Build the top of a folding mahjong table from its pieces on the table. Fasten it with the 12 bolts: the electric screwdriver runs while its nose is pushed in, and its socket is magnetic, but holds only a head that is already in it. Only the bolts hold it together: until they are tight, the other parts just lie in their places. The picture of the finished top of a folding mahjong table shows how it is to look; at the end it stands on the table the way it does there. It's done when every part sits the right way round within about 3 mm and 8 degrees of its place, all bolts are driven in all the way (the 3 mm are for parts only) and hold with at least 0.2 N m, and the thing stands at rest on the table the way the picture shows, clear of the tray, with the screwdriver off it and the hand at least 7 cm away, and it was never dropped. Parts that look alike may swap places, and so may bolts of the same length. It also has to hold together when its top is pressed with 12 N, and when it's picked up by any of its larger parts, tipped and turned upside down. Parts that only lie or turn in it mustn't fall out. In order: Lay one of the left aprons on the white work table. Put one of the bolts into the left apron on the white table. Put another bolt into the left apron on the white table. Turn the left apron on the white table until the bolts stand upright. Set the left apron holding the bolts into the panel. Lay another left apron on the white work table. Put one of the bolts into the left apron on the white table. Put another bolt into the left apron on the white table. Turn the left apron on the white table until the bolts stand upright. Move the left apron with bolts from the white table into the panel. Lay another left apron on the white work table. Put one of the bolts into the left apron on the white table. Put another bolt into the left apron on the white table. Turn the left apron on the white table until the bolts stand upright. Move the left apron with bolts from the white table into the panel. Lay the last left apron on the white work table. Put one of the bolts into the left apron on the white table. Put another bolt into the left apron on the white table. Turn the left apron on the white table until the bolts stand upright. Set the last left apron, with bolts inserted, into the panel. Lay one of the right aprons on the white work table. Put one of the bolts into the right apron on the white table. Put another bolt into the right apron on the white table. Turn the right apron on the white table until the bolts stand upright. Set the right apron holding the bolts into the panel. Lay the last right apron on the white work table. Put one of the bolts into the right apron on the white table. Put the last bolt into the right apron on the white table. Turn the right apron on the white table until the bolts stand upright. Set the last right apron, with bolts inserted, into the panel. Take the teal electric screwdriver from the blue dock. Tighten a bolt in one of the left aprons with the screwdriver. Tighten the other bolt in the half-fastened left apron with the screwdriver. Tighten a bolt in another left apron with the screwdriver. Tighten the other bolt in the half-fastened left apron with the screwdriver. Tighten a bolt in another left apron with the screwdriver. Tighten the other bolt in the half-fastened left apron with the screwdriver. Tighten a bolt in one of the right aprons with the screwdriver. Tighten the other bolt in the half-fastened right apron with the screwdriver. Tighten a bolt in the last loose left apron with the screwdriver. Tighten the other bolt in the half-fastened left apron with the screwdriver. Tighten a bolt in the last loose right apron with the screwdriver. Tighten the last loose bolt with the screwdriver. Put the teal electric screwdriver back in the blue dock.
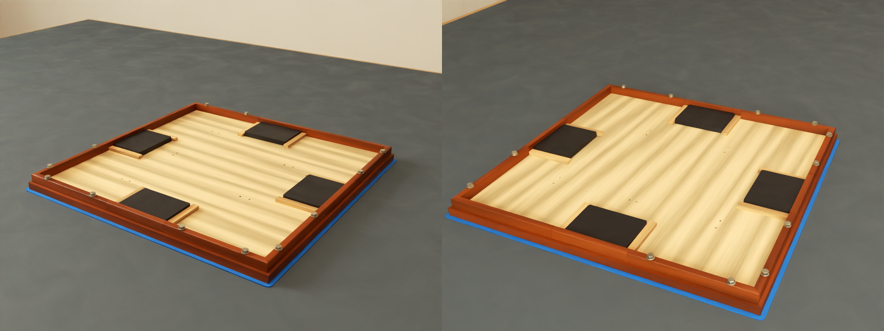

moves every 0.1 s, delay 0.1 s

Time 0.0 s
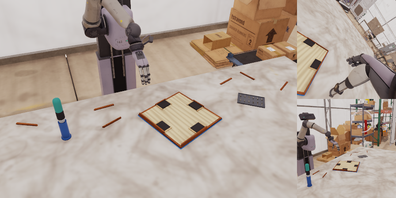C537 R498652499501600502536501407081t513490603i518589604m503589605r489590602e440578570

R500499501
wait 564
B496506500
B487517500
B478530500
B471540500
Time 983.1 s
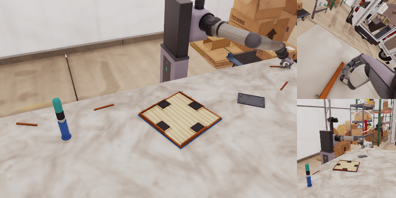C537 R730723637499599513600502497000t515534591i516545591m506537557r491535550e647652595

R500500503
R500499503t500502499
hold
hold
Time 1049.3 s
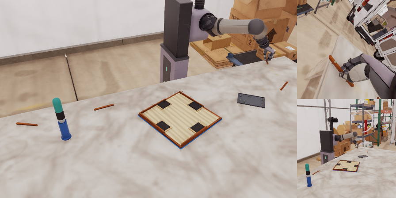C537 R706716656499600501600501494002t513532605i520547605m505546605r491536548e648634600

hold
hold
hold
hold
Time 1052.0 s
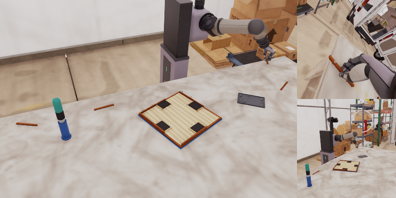C537 R706716656499600501600501494002t513532605i520548605m505546605r491536548e648634600

hold
hold
hold
hold
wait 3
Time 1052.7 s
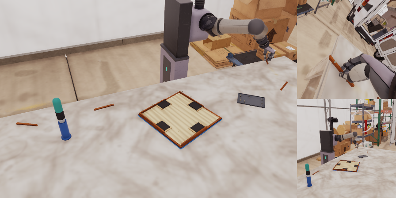C537 R706716656499600501600501494002t513532605i520548605m505546605r491536548e648634600

hold
hold
hold
hold
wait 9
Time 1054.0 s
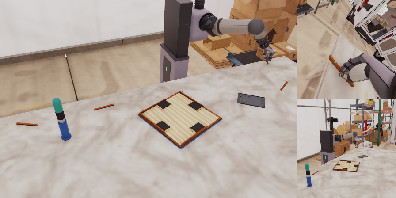C537 R706716656499600501600501494002t513532605i520548605m505546605r491536548e648634600

hold
hold
hold
hold
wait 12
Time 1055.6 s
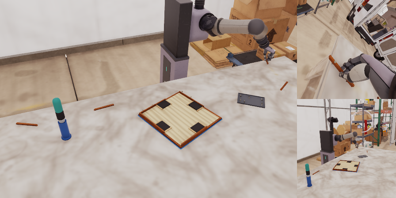C537 R706716656499600501600501494002t513532605i520548605m505546605r491536548e648634600

hold
Rm500496499
Rt500509497
hold
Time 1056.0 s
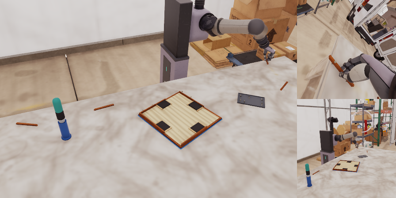C537 R706716656499600501600501494002t513532605i520548605m505547606r491536548e648634600

Rm500495498
Rt501509497
hold
hold
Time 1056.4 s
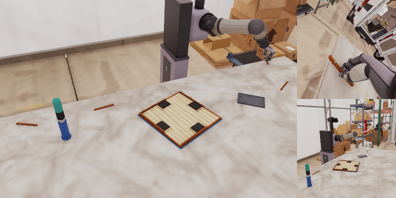C537 R706716656499600501600501494002t513532605i520548605m505547606r491536548e648634600

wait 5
Rm500495497
hold
hold
Rt501509497
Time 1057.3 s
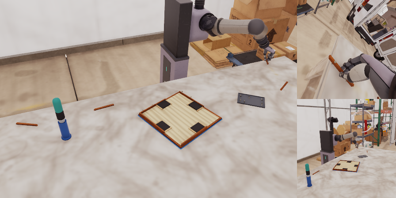C537 R706716656499600501600501494002t513532605i520547605m506546606r491536548e648634600

R499493500
R499486500
R499472500e488497492
R500460499
